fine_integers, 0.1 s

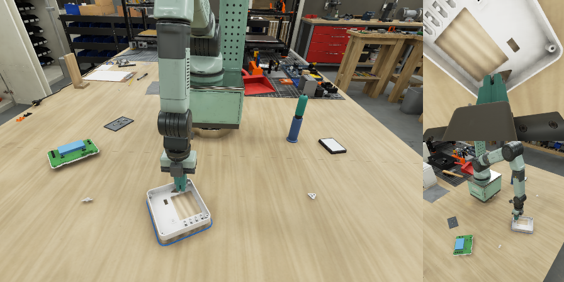R 415 -76 39, -1 0 -100, -4 -100 0, 4. Camera 887 24 534, -82 -2 -57, -4 100 2
41521,-7563,3899,-31379,651,92,358

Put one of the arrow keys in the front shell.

41494,-7541,3440,-31378,654,96,418
